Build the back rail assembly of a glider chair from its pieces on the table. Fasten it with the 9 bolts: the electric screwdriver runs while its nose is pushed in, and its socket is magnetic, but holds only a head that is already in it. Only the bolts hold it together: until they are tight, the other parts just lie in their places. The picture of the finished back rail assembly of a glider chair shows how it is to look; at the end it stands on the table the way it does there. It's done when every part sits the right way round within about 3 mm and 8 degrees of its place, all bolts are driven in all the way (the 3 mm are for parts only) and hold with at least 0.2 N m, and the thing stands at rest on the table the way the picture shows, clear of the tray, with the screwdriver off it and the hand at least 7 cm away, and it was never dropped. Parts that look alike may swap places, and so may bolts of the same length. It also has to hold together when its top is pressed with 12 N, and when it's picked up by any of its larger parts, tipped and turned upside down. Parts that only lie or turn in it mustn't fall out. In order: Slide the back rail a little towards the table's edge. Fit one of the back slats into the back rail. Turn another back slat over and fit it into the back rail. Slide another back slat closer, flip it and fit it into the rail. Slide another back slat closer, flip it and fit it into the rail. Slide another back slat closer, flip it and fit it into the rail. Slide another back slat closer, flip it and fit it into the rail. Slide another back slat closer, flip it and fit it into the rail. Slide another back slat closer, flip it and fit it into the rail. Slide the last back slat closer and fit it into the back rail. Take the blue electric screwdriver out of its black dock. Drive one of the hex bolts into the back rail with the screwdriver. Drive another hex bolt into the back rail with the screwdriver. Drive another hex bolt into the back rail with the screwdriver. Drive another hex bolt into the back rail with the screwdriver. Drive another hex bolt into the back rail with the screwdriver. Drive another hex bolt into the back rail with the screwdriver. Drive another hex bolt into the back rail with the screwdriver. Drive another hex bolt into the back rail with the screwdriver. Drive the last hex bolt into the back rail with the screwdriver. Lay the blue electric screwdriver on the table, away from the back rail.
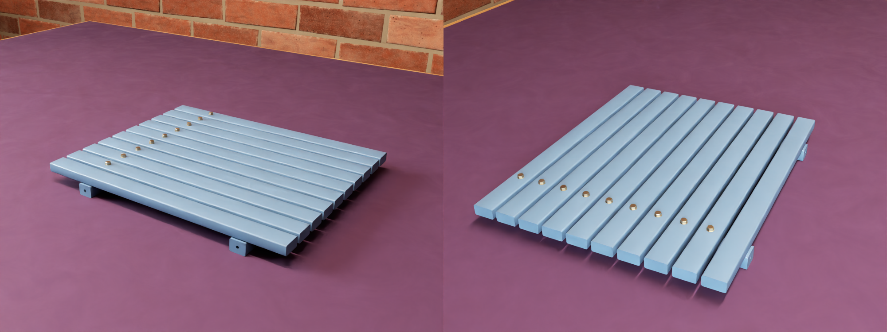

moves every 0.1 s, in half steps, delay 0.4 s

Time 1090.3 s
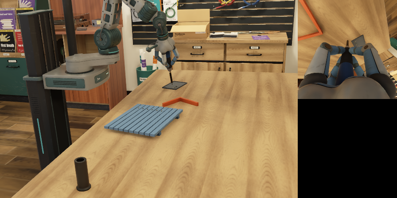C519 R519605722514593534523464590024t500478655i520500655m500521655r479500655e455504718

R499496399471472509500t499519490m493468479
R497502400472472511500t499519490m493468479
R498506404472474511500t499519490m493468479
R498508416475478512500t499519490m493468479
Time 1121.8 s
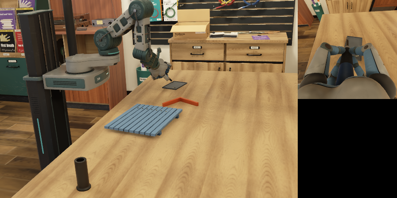C519 R514631757534552579551561439024t500478655i519500655m500521655r479500655e487531692

R496508495504500499500t499519490i472501482m495467479r533501478
R497504499502500499500t499519490i472501482m495467479r533501478
Rt499519490i472501482m495467479r534501477
Rt499519490i472501482m495467479r534501477
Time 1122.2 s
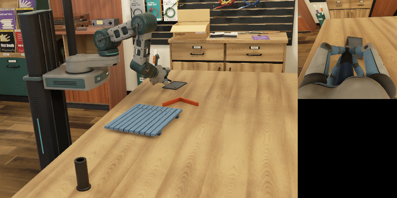C519 R512635755535541584553565446024t500478655i519500655m500521655r479500655e490546679

Rt499519490i472501482m495467479r534501477
Rt499519490i472501482m495467479r533501478
Rt499519490i472501482m495467479r533501478
Rt499519490i472501483m495467479r533501478
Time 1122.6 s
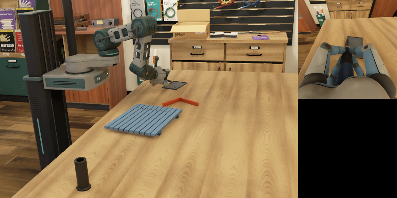C519 R512636754535540585554565447024t500478655i519500655m500521655r479500655e490550677

Rt499519490i472501482m495467479r534501477
Rt499519490i472501482m495467479r534501477
Rt499519490i472501483m495467479r534501478
Rt499519490i472501483m495467479r533501478
Rt499519490i472501483m495467479r533501478
Rt499519490i472501483m495467479r534501478
Rt499519490i472501482m495467478r534501477
Rt499519490i472501482m495467478r534501477
Rt499519490i472501483m495467479r533501478
Rt499519490i472501483m495467479r533501478
Rt499519490i472502483m495467479r533501478
R500500500t499519490i472502482m495467478r534501477
R504502507501500497500t499519490i472502482m495467478r534501477
R509504514t499519490i472502482m495467478r534501477
R510508518t499519490i472502483m495467479r533502478
R507508517t499519490i472502483m495467479r533502478
R506506511t499519490i472502482m495467478r534502477
R504504507t499519490i473502482m495467478r534502477
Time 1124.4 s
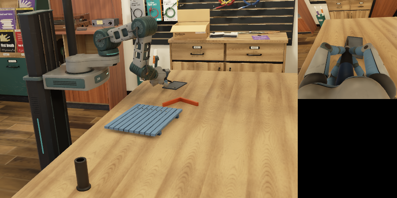C519 R513637755535540585554565447024t500478655i519500655m500521655r479500655e491550677

R504504505t499518490i473502483m495467478r534502477
R504506505t499518490i473502482m495467478r533502477
R501506504t499518490i473502483m495467478r533502478
R501504504t499518490i473502483m495467478r533502477
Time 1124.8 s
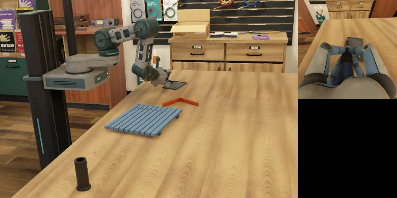C519 R514638758535539585555565447024t500478655i519500655m500521655r479500655e493553681

R502502506t499518490i473502483m495467478r534502477
R502500508t499518490i473502483m495467478r534502477
R502500506t499518490i473502483m495467478r534502477
R502498506t499518490i473502483m495467478r534502477
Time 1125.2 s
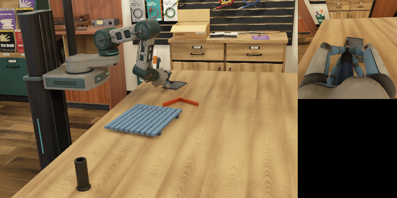C519 R515640759535539585555565447024t500478655i519500655m500521655r479500655e494554682

R502498506t499518490i473502483m495467478r534502477
R502500506t499518490i473502483m495467478r533502477
R499500504t499518490i473502483m495467478r533502477
R497498505t499518491i473502483m495467478r534502477
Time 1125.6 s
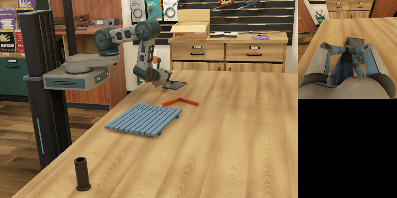C519 R516640761536539585555565447024t500479655i519500655m500521655r479500655e494555683

R496498506t499518491i473502483m495467478r534502477
R498498507t499518491i473502483m495467478r534502477
R497498505t499518490i473502483m495467478r534502477
Rt499518490i473502483m495467478r534502477
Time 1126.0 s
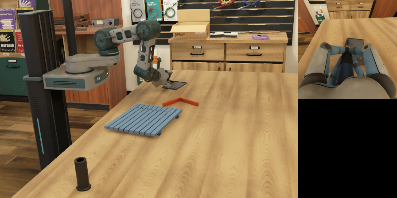C519 R516640762536539585555565447024t500479655i519500655m500521655r479500655e495555685

R499500503t499518490i473502483m495467478r534502477
Rt499518491i473502483m495467478r534502477
Rt499518491i473502483m495467478r534502477
R499500503499498498500t499518491i473502484m495466478r534502477
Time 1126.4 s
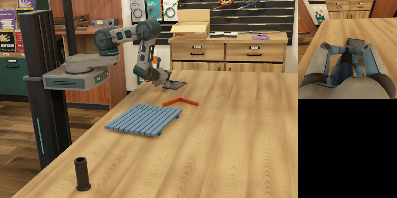C519 R515640763536539585554565447024t500478655i519500655m500521655r479500655e495555685

R499500503495494491500t499518491i473502484m495466478r534502477
R499500503492490482500t499518491i473502484m495466478r534502477
R499500504486486471500t499518491i473502484m495467478r534502477
R499500503484482463500t499518491i473502484m495467478r534502477
R499500503482478457500t499518491i473502484m495467478r534502477
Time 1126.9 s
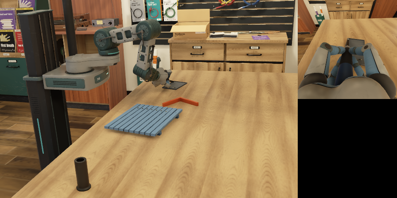C519 R515640763536539585556564447024t500478655i519500655m500521655r479500655e495555685

R499502503480476452500t499518491i473502484m495467478r534502477
R499502503478476450500t499518491i473502484m495467478r534502477
R498500501478478452500t499518490i473502483m495467477r534502476
R498500501478478452500t499518490i473502484m495467478r535502476
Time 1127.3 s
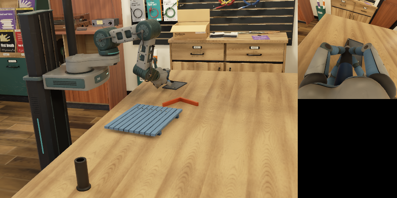C519 R515640763536539585573544448024t500478655i519500655m500521655r479500655e495555685

R500500500478476452500t499518490i474502484m495467478r535502476
R500500500478476452500t499518490i474502484m495467478r535502476
R500500500480476452500t499518490i474502484m495467478r534502476
R500500500481478454500t499518490i474502484m495467478r534502476
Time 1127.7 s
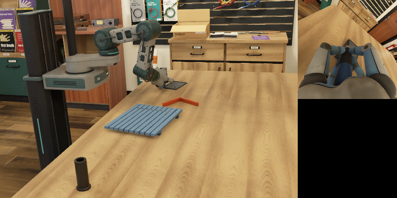C519 R515640763536539585590507458024t500478655i519500655m500521655r479500655e495555685

R500500500479478454500t499519490i474502484m494467478r534502476
R500500500478478452500t499519490i474502484m494468479r535502476
R500500500478476452500t499519490i474502484m494467479r534502476
R500500500478476452500t499519490i474502484m494468479r534502477
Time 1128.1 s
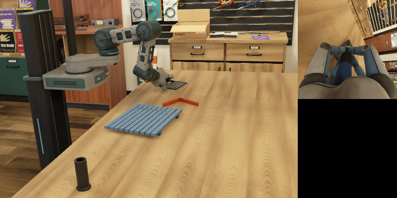C519 R515641763536538585592469475024t500478655i519500655m500521655r479500655e495556685

R500500500478478452500t499519490i474502484m494467478r534502476
R500500500480478456500t499519490i474502484m494467479r534502477
R500500500483480459500t499519490i474502484m494468479r534502477
R500500500485484467500t499519490i474502484m494468479r534502477
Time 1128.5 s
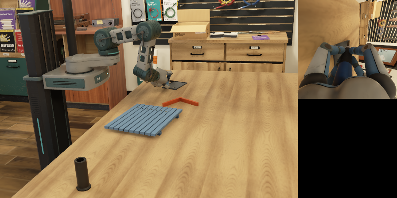C519 R515641763536539585577437496024t500478655i519500655m500521655r479500655e495556685

R500498500488488475500t499519490i474502484m494468479r534502477
R502494499491490484500t499519490i474502484m494467479r534502477
R503490497494494489500t499519490i474502484m494467479r534502477
R505482496494496496500t499519490i473502484m494467479r534502477
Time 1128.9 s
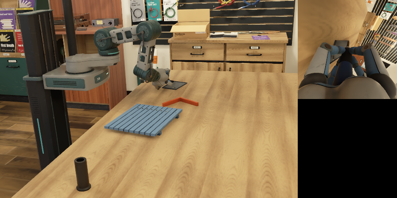C519 R515641763536538585553416516024t500478655i520500655m500521655r479500655e495556685

R505476496491498499500t499519490i473502484m494467479r534502477
R504470499486498502500t499519490i473502484m494467478r534502476
R507466502483498506500t499519490i473502484m494467478r535502476
R509460503477498507500t499519490i473502484m494467478r535502476
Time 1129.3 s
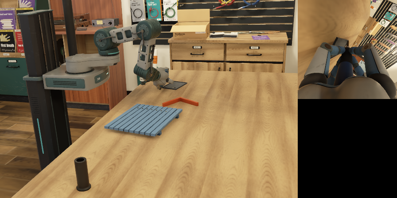C519 R516640762535539585541412523024t500478655i520500655m500521655r479500655e495554685

R512456505475498506500t499519490i473502484m494467478r534502476
R514454506473498507500t499519490i473502483m494467478r534502476
R515454508473496509500t499519490i473502483m494467478r534502476
R511462509477496507500t499519490i473502483m494467478r534502476
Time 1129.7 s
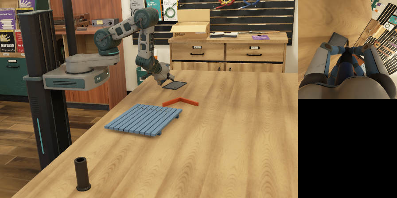C519 R517634762533549581543416534024t500478655i520500655m500521655r479500655e493541691

R508472506484498503500t499519490i473502483m494467478r534502476
R507482502490500501500t499519490i473502484m494467478r534502477
R505488503494500502500t499519490i473502484m495467478r534502477
Rt499519490i473502483m495467478r534502476
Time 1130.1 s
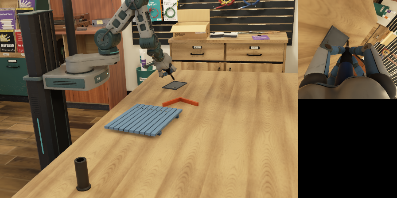C519 R520625763528566570546427550024t500478655i520500655m500521655r479500655e483520708

Rt499519490i473502483m495467478r534502476
Rt499519490i473502483m495467478r534502476
Rt499519490i473502483m495467478r534502476
Rt499519490i473502483m495467478r534502476
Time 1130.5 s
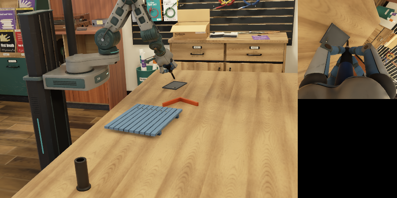C519 R521622764527571565547431555024t500478655i520500655m500521655r479500655e476514716

Rt499519490i473502483m495467478r534502476
Rt499519490i473502483m495467478r534502476
Rt499519490i473502483m495467478r534502476
Rt499519490i473502484m495467479r534502477
Rt499519490i473502484m495467479r534502477
Rt499519490i473502483m495467478r534502476
Rt499519490i473502483m495467478r534502476
Rt499519490i473502483m495467478r534502476
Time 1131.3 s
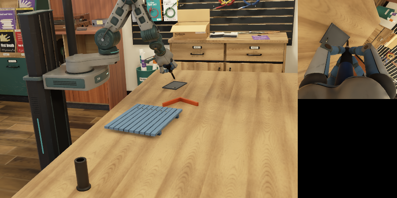C519 R521622764527571566547431555024t500478655i520500655m500521655r479500655e476514716

Rt499519490i473502483m495467478r534502476
Rt499519490i473502483m495467478r534502476
Rt499519490i473502483m495467478r534502476
Rt499519490i473502484m495467478r534502477
R499498498t499519490i473502484m495467478r534502477
R499494492497498499500t499519490i473502483m495467478r534502476
R500488481493498498500t499519490i473502483m495467478r534502476
R500480468489496499500t499519490i473502483m495467478r534502476
R499474458487492498500t499519490i473502483m495467478r534502476
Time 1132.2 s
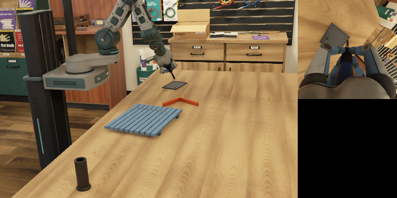C519 R521622764527571566547431555024t500478655i520500655m500521655r479500655e476514716

R499470446482488497500t499519490i473502483m495467478r534502476
R499466433480488498500t499519490i473502483m495467478r534502476
R500464422476484497500t499519490i473502483m495467478r534502476e456480502
R501464413472482498500t499519489i473502483m495467478r534502476
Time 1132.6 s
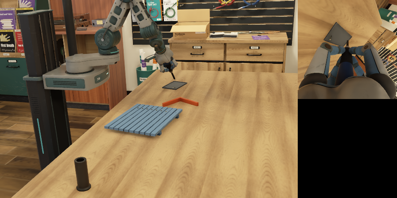C519 R521619759526574562546434560024t500478655i520500655m500521655r479500655e472511716

R501466407470480499500t499519489i473502483m495467478r534502476
R502468403470478499500t499519490i473502484m495467478r534502477
R501470399471476501500t499519490i473502483m495467478r534502477
R501472399469476502500t499519490i473502483m495467478r534502477
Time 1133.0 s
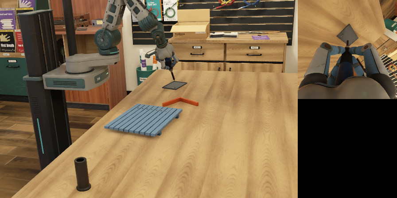C519 R521613744522582552537443574024t500478655i520500655m500521655r479500655e463507715

R501476399469476502500t499519490i473502483m495467478r534502476
R503480398470476504500t499519490i473502483m495467478r534502476
R503484400470474505500t499519490i473502483m495467478r534502476
R505488399469474508500t499519490i473502483m495467478r534502477
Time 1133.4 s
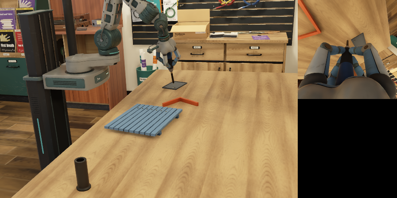C519 R521607723515592537524461589024t500478655i520500655m500521655r479500655e457504714

R506492401469474508500t499519490i473502483m495467478r534502477
R506494401470472510500t499519490i473502483m495467478r534502476
R504498402472472511500t499518490i473502483m495467478r534502476
R503504405472474511500t499518490i473502483m495467478r534502476e534514487
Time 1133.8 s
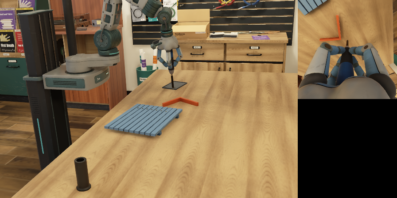C519 R521603701507598518508481598024t500478655i520500655m500521655r479500655e457504710

R501508413474478511500t499518490i473502483m495467478r534502477
R503510423478480509500t499518490i473502483m495467478r534502477
R502510436482482510500t499518491i473502484m495467478r534502477
R502510449486486509500t499518491i473502484m495467478r534502477
